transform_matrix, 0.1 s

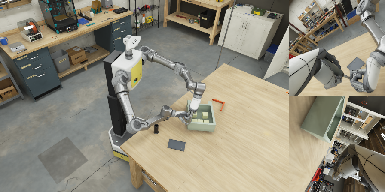R 702 -165 194, 84 -47 -26, 50 86 5, 0, tips 19 45 122, 20 56 123, 7 48 69, -11 46 61. L 699 -166 320, 3 8 -100, -1 100 8, 21, tips 16 -31 133, 27 -68 134, 7 -70 134, -11 -46 60. Base. Camera 844 -1337 1554, -32 66 -68, 91 42 -1
right matrix: -0.198 0.503 0.841 0.702 0.172 0.863 -0.475 -0.165 -0.965 0.051 -0.258 0.194; gripper: 0.000; thumb: 0.019 0.045 0.122; index: 0.020 0.056 0.123; middle: 0.007 0.048 0.069; ring: -0.011 0.046 0.061
left matrix: -1.000 -0.008 0.029 0.699 -0.005 0.997 0.080 -0.166 -0.030 0.080 -0.996 0.320; gripper: 0.021; thumb: 0.016 -0.031 0.133; index: 0.027 -0.068 0.134; middle: 0.007 -0.070 0.134; ring: -0.011 -0.046 0.060
base: 0.000 0.000 0.000

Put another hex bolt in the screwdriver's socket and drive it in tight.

right matrix: -0.198 0.503 0.841 0.702 0.172 0.863 -0.475 -0.166 -0.965 0.051 -0.258 0.196; thumb: 0.021 0.048 0.121; index: 0.021 0.053 0.121
left matrix: -1.000 -0.008 0.030 0.699 -0.005 0.997 0.080 -0.166 -0.030 0.080 -0.996 0.321; gripper: 0.006; thumb: 0.010 -0.064 0.119; index: 0.024 -0.056 0.130; middle: 0.006 -0.051 0.124; ring: -0.011 -0.046 0.061
